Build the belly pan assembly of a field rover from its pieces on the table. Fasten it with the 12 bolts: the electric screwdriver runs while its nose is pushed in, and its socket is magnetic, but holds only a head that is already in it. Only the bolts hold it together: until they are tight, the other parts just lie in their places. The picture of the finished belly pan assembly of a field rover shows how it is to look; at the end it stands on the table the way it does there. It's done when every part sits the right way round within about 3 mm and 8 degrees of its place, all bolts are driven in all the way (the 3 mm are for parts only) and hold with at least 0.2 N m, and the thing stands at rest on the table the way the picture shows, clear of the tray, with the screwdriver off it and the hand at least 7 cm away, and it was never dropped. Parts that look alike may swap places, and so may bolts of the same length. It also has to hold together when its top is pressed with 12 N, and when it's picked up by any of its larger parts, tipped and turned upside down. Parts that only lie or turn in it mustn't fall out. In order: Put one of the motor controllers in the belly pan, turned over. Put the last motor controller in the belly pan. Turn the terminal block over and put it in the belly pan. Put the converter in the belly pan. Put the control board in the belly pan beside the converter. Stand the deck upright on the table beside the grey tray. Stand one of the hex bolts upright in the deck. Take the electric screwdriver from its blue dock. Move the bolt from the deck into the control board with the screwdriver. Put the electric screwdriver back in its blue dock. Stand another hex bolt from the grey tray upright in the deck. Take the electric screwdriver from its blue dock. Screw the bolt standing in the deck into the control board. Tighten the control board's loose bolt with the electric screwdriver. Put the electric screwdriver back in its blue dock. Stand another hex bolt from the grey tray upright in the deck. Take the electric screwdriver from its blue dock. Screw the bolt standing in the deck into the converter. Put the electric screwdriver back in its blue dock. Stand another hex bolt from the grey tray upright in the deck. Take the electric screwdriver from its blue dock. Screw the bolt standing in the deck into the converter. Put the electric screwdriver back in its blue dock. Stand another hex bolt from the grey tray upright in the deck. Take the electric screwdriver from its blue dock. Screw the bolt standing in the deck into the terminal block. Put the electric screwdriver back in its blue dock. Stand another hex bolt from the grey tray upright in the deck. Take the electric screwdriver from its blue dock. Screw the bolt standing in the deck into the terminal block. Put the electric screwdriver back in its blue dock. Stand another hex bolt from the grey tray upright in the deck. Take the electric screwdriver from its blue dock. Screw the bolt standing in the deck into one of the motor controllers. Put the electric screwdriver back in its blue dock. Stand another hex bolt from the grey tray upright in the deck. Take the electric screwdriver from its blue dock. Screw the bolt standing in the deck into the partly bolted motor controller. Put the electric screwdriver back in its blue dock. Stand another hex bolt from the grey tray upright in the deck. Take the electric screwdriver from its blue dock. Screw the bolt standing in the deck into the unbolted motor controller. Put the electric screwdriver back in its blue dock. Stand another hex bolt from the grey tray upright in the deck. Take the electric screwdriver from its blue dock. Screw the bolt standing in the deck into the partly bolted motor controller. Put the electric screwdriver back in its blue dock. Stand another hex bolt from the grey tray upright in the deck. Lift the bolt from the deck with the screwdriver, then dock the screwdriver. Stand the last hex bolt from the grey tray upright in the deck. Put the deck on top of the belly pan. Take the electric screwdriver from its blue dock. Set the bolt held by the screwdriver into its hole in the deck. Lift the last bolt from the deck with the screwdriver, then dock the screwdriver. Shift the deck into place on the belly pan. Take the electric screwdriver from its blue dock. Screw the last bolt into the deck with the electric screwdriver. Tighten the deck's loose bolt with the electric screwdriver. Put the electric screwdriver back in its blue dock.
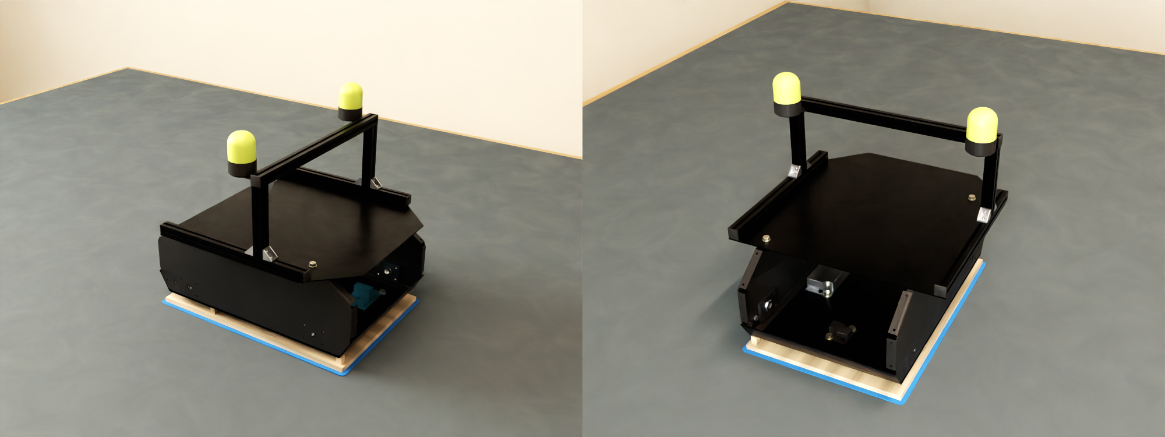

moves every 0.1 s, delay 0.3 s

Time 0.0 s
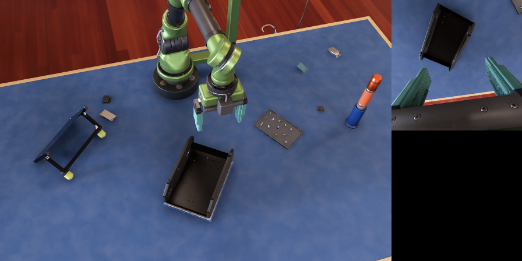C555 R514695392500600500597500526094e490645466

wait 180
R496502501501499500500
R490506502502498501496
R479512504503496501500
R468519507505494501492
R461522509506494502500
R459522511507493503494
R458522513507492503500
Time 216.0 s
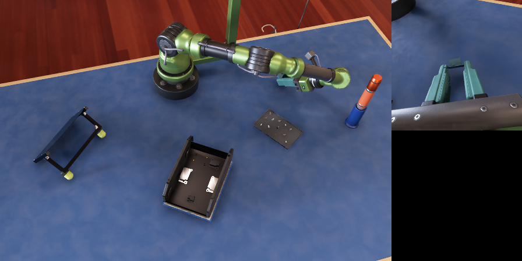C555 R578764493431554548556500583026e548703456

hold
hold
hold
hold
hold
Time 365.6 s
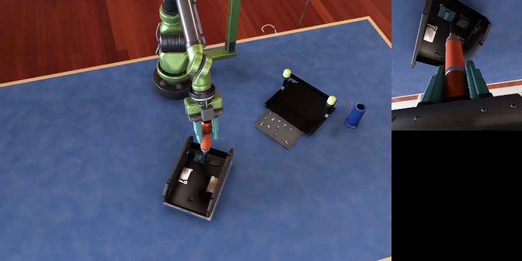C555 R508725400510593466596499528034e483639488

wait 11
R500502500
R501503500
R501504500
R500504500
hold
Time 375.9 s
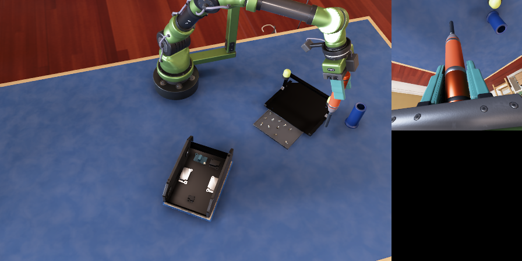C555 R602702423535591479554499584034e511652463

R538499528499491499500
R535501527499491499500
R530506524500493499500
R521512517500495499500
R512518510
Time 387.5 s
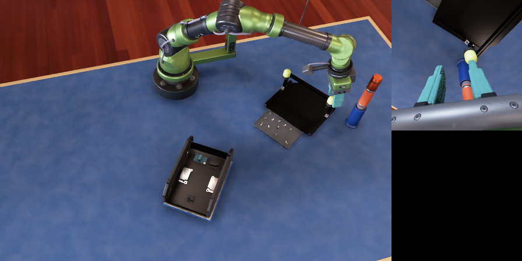C555 R608736443520598501495500600040e523664456

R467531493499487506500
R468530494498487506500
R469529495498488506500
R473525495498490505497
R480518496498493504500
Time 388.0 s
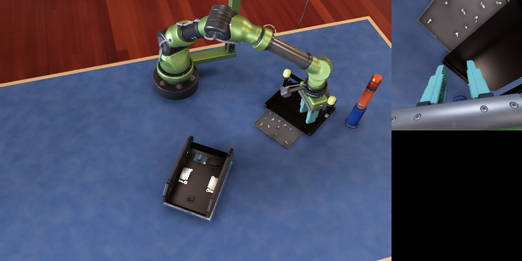C555 R589753439507600503471500596035e516663450

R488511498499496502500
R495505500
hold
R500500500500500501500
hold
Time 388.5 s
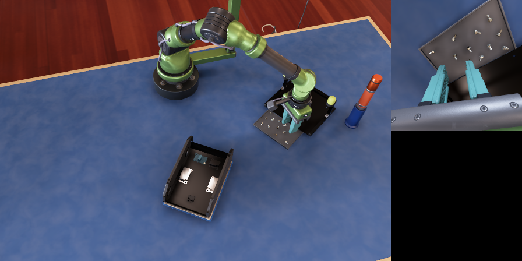C555 R578763437500600500457500590032e514664447

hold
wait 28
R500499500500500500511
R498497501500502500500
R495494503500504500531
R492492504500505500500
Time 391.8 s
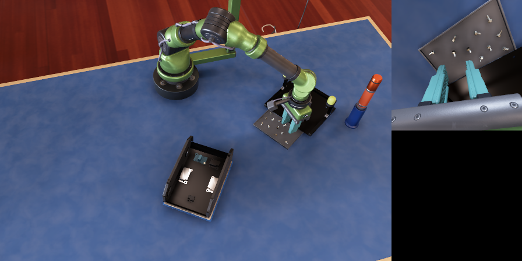C555 R578763437500600500457500590032e514664447

R490490504500506500530
R490488505500507500500
R490489506500507500517
R491491505500506500500
R493492504500505500500
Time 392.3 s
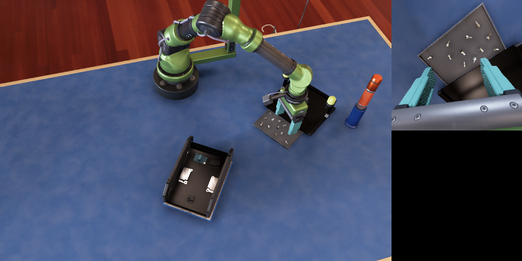C555 R575759439500600500466500594082e511660449

R496495503
hold
hold
hold
hold
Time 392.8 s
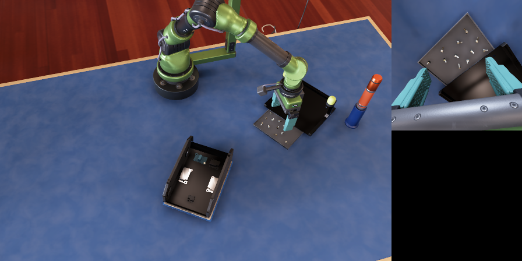C555 R571755441500600500474500597094e507655453

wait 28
R499501500500498500488
R498504502500492500500
R496507504500485500469
R493510506500479500500
R492512507500475500460
R492512509500474500466
R492511508500475500469
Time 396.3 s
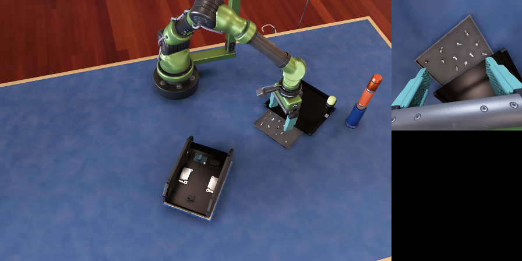C555 R570756442500600500465500594094e506656453

R494509506500480500500
R496506504500486500500
R498503502500493500500
hold
R500500500
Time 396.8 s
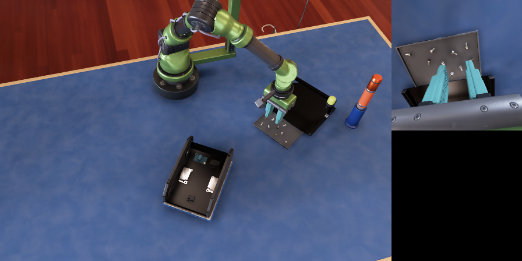C555 R566763446500600500425500567032e505657450

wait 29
R500500500500500500492
hold
hold
hold
R500500500500500500492
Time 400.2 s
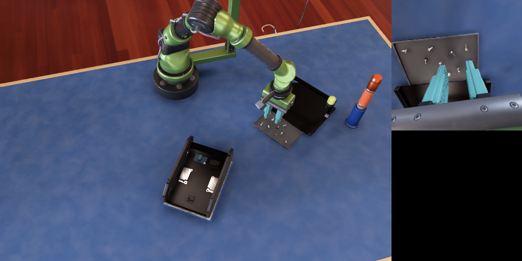C555 R565763447500600500421500562032e505657450

hold
R500500500500500500494
hold
R500501500
R500503500
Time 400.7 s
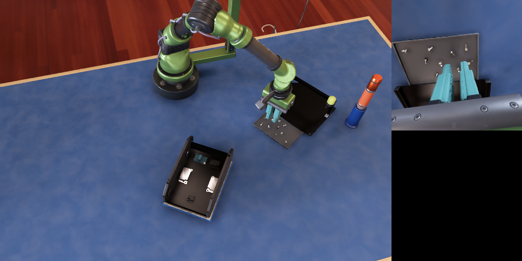C555 R565763447500600500421500562010e505657450

R500506500
R499509500
R499510500
R500510500
R501508501
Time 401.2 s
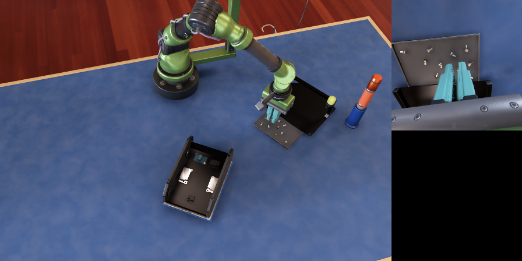C555 R566765447500600500421500562009e506658449

R500505501
hold
R500501499
R500500499500499500496
R500500500
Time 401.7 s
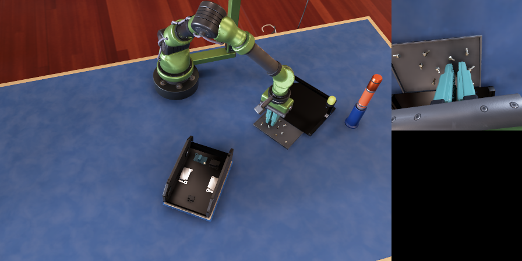C555 R565769447500600500421500562009e508660448

hold
hold
hold
hold
R500500500500501500497
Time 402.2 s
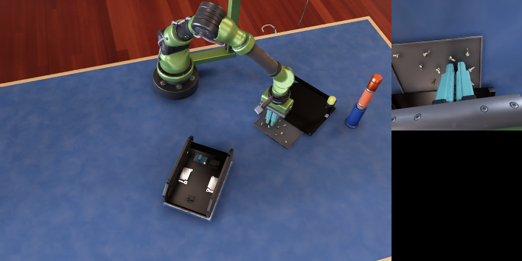C555 R565770447500600500421500561006e508660448

hold
R500500500500500500500
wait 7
R500496500
R500492500500502501500
R499486500498508502500
